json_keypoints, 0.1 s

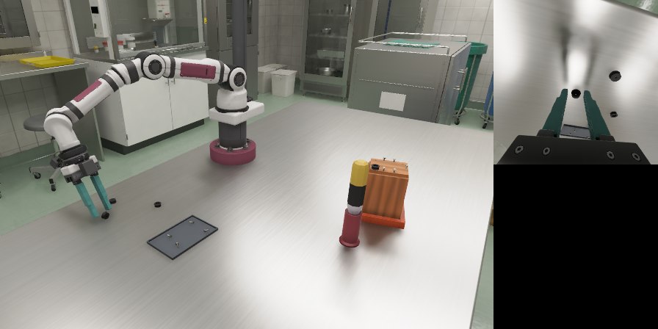R -32 -526 26, 37 5 -93, -13 99 0, 31. Camera 745 -935 530, -53 73 -43, 81 59 0
{"arm": {"points": [-75.7, -532.3, 137.9, -28.3, -551.3, 26.3, -35.2, -500.7, 26.5]}}

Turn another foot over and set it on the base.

{"arm": {"points": [-74.7, -531.7, 134.4, -27.4, -550.8, 22.9, -34.3, -500.1, 23.0]}}
